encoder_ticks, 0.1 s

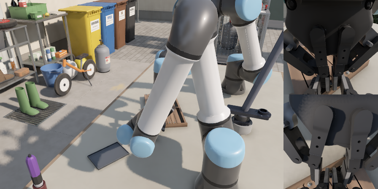R joints 49 28 101 130 90 -37, 359 129 811, 1 1 -100, 100 -7 1, 4. L joints -14 16 144 111 31 36, 362 146 807, -16 -93 -34, -98 18 0, 31. Camera 72 1046 1454, 34 -82 -47, -93 -38 -2
2605,2372,3194,3530,3070,1628,4,1883,2233,3684,3309,2402,2460,31

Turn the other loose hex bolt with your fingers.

2606,2389,3210,3559,3072,1616,0,1885,2236,3675,3295,2407,2452,0
